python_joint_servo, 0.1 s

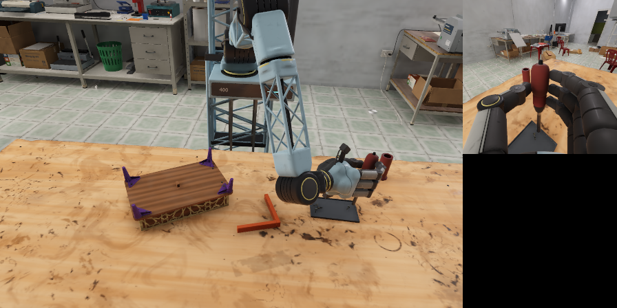R joints -8 60 9 90 62 87 -58, 600 406 162, -58 80 -17, 81 58 -2, 29, tips 0 -27 175, 30 25 177, 0 25 177, -30 23 178. Torso joints 484. Camera 1359 60 702, -83 -6 -56, -8 100 2
arm.servo_j([-0.146, 1.040, 0.161, 1.573, 1.075, 1.515, -1.008])
arm.gripper.move(0.029)
arm.move_thumb(0.000, -0.027, 0.175)
arm.move_index(0.030, 0.025, 0.177)
arm.move_middle(0.000, 0.025, 0.177)
arm.move_ring(-0.030, 0.023, 0.178)
torso.move(0.484)

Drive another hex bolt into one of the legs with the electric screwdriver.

arm.servo_j([-0.146, 1.052, 0.163, 1.572, 1.075, 1.509, -1.016])
arm.gripper.move(0.014)
arm.move_thumb(0.000, -0.008, 0.169)
arm.move_index(0.030, 0.014, 0.174)
arm.move_middle(0.000, 0.014, 0.174)
arm.move_ring(-0.030, 0.013, 0.174)
